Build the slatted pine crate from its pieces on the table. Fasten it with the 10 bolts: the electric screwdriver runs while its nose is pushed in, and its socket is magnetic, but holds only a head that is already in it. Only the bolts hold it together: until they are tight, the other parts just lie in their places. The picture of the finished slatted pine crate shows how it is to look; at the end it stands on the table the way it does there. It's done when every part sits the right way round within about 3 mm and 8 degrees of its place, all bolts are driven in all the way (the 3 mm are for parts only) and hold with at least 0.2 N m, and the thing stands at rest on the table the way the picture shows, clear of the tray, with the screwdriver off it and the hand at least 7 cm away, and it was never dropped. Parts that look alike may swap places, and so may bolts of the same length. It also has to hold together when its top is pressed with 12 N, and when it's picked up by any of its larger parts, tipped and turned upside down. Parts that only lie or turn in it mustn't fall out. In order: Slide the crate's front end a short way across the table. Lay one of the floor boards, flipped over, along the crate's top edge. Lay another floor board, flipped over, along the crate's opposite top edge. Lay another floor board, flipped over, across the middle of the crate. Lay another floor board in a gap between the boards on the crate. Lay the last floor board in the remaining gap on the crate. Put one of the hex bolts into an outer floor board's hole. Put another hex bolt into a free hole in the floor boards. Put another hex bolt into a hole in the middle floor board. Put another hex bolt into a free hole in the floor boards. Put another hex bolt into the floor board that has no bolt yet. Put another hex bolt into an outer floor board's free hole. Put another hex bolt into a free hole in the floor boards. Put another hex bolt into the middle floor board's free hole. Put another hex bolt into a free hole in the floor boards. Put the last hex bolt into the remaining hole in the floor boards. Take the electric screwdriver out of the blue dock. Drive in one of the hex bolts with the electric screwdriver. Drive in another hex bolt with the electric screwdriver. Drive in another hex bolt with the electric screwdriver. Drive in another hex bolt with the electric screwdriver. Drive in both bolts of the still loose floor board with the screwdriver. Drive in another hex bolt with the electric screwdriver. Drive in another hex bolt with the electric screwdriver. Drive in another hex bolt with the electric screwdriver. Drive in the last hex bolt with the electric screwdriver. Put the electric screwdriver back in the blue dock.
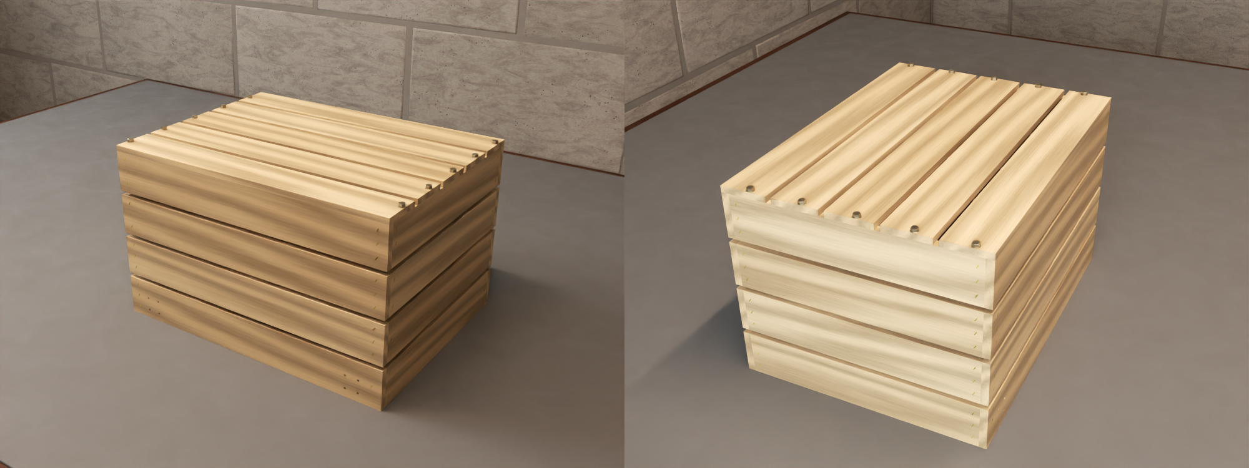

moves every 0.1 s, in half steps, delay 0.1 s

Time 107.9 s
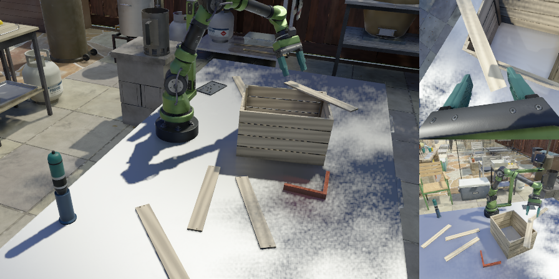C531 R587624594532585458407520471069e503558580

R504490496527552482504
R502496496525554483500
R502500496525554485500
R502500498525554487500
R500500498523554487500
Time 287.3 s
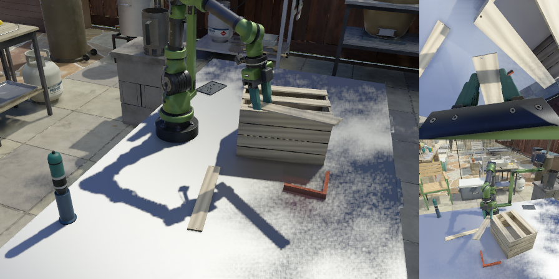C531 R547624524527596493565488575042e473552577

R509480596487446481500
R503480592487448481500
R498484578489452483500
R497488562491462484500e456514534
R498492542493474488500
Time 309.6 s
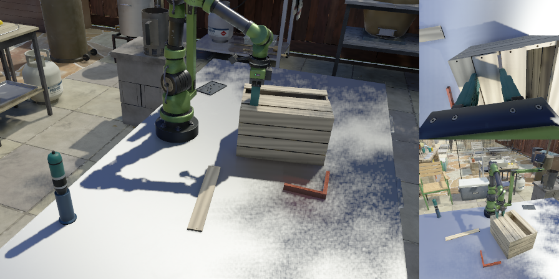C531 R543636550499600500515500599042e476552577

hold
hold
hold
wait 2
R498498500
R498492500
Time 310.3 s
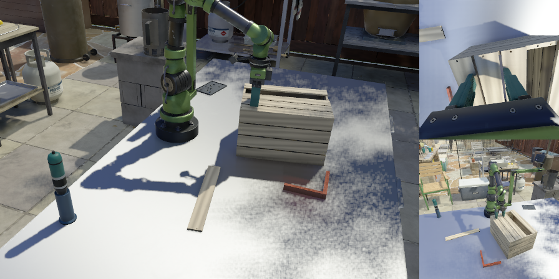C531 R543636550499600500515500599056e476552576

R500486500
R502480500
R502476500
R502476498
R500480496500504500500
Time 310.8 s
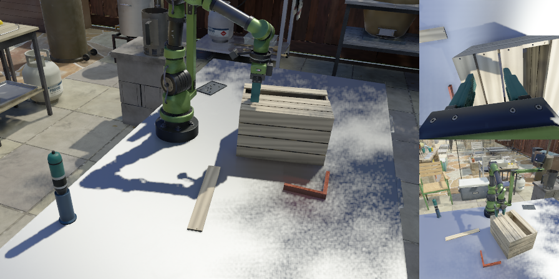C531 R544631549499600500515500599056e475552577

R495486488500512500508
R491488474500522500500
R482490461500534500500
R473492447500548500500
R467496440500556500500
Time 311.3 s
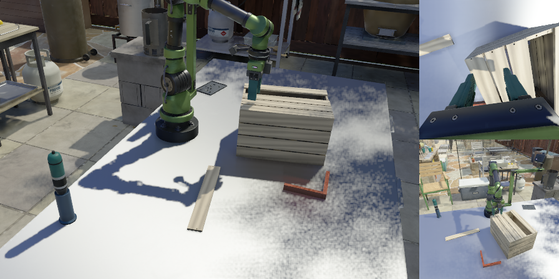C531 R540627541499600501540500592064e475552577

R460498434498560500500
R458500432498562500500
R456500436498562500500
R457506442500558500500
R455520448500554500500
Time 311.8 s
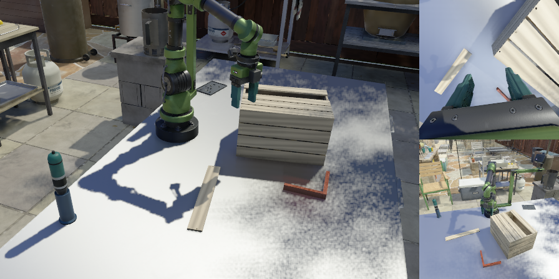C531 R528628522500600501586500551064e475552576

R455538452498552500500
R456558460498548500500
R458574466498542500500
R460586472498540500500
R462588472498538500500
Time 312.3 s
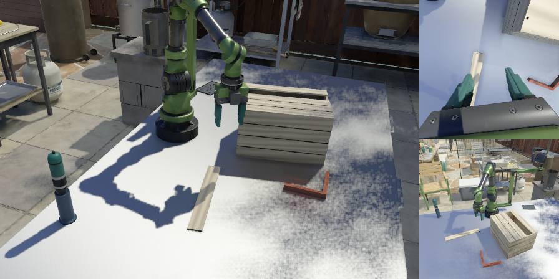C531 R516647512500600500599500511064e478552570

R462586470500536500500
R462584470500534500500
R467584476498530500500
R475576483498524500500
R483562491498516500500
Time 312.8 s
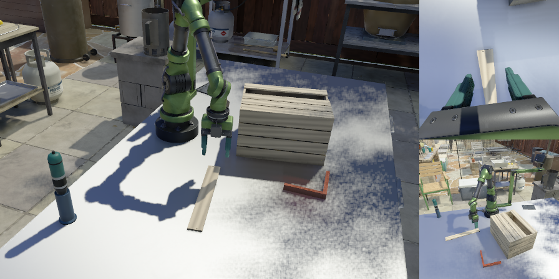C531 R508667506499600500599501485064e485555556

R492544494498510500500
R496526498
R500512498
hold
hold
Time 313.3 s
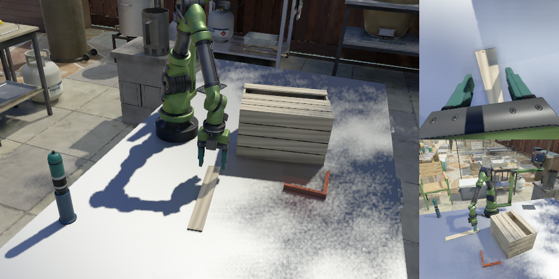C531 R507674505499600499598501480064e487557551

hold
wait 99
R500504502
R500512502500500498492
R502520502
R502528504
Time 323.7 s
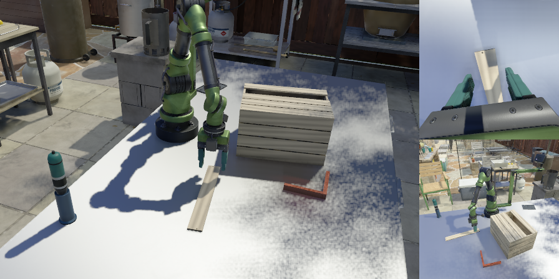C531 R508676505500600499598500480064e488558549

R502530504e505510476
R502526502
R500520500
R498514500
hold
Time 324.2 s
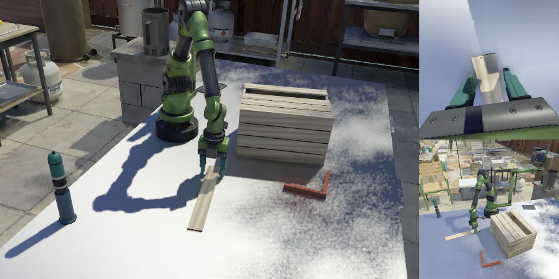C531 R508683506500600499598500480056e489560544

hold
R500500500500500500460
R500500500500500500460
R500500500500500500460
hold
R502500500500500500460
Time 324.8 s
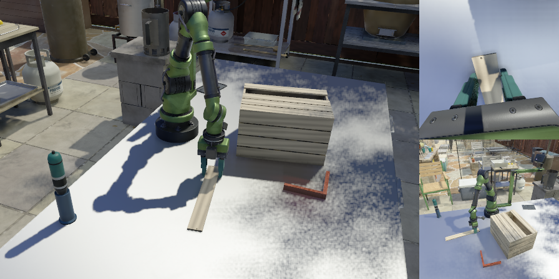C531 R508683506500600499598500480042e489560544

R502500500500500500490
R500500500500500500490
R500500500500500500490
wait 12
R498498500
R498494500
R500490500
R502488500
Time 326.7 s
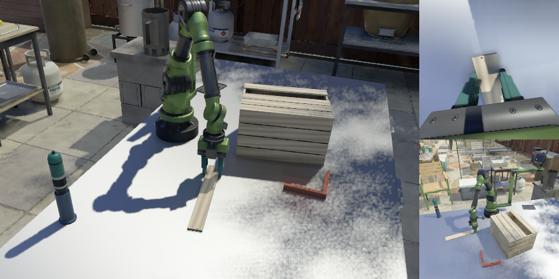C531 R508682506500600499598500480042e489560545

R500484500
R500480500
R500470500
R502462500
R502468502500498500500
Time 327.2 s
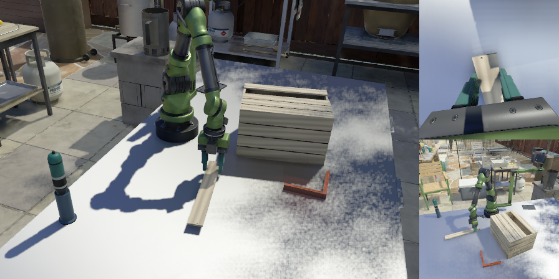C531 R508675506500600499598500480042e486557551

R504472502
R508460502498494500500
R514442505498492500500
R521424511496488498500
R523414513496484498500
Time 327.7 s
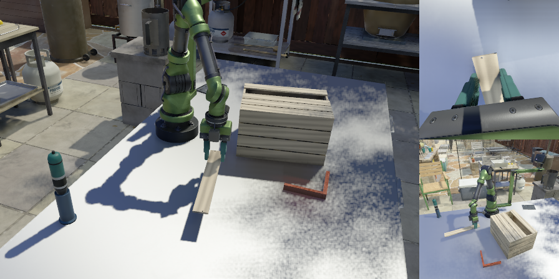C531 R510664507500600498599499485042e482554561

R525410515496482498500
R527410517496482498500
R527410517496482498500
R527412519496482496500
R534420528494476496500
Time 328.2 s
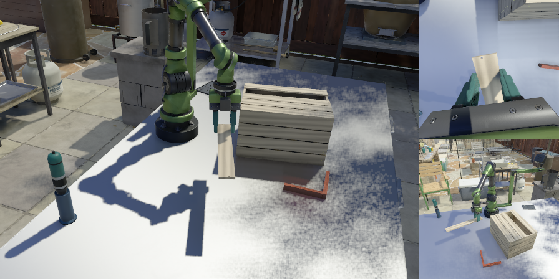C531 R518637512504600494600496504042e474552575

R542430536492470496500
R553450545490462495500
R559470553488456493500
R562486563487450491500
R562492571487446489500
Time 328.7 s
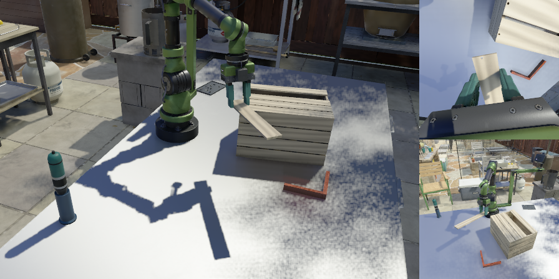C531 R530625524512598487593493536042e468552584

R561492581487446489500
R559488587487446487500
R553490589487446487500
R543490590489446487500e467510522
R533488594489446487500
